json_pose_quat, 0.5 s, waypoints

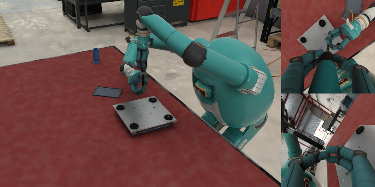R 436 -96 148, 9 100 0, 56 -5 -83, 0, tips 0 -4 128, 12 3 130, -12 3 129. L 440 -102 274, 0 1 -100, -70 -71 -1, 22, tips 0 19 145, 12 -18 146, -12 -21 146. Base. Camera 1090 1040 913, -42 -75 -52, -88 48 2
{"right": {"position": [0.436, -0.096, 0.148], "rotation": [0.666, -0.685, -0.177, -0.238], "gripper": 0.000, "thumb": [0.000, -0.004, 0.128], "index": [0.012, 0.003, 0.130], "middle": [-0.012, 0.003, 0.129]}, "left": {"position": [0.440, -0.102, 0.274], "rotation": [0.006, -0.925, 0.381, 0.002], "gripper": 0.022, "thumb": [0.000, 0.019, 0.145], "index": [0.012, -0.018, 0.146], "middle": [-0.012, -0.021, 0.146]}, "base": [0.000, 0.000, 0.000]}

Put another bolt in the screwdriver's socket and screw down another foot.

{"right": {"thumb": [0.000, 0.000, 0.125], "index": [0.012, 0.000, 0.128], "middle": [-0.012, 0.000, 0.128]}, "left": {"position": [0.442, -0.102, 0.272], "rotation": [0.008, -0.994, 0.110, 0.007], "gripper": 0.007, "thumb": [0.000, -0.013, 0.128], "index": [0.012, 0.005, 0.135], "middle": [-0.012, 0.008, 0.133]}}
